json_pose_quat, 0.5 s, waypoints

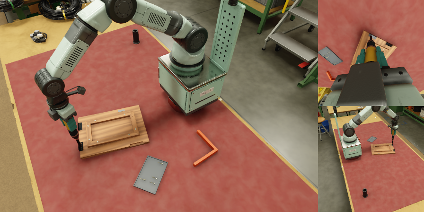R 577 5 954, 2 0 -100, 36 -93 0, 32. Camera 552 655 1690, -33 -57 -76, -86 51 -1
{"arm": {"position": [0.577, 0.005, 0.954], "rotation": [0.000, 0.983, 0.182, 0.008], "gripper": 0.032}}

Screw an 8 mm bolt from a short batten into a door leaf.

{"arm": {"position": [0.577, 0.007, 0.952], "gripper": 0.000}}
